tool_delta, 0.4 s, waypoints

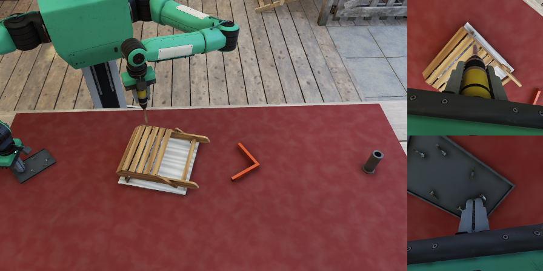R -712 1121 754, 0 100 0, -6 0 -100, 2. L -222 893 917, 0 100 1, 92 0 39, 34. Base. Camera 1136, 1 77 64, 100 -1 0

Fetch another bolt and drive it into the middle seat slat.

R503498487501502499498 L500500499500500500466 B500500500
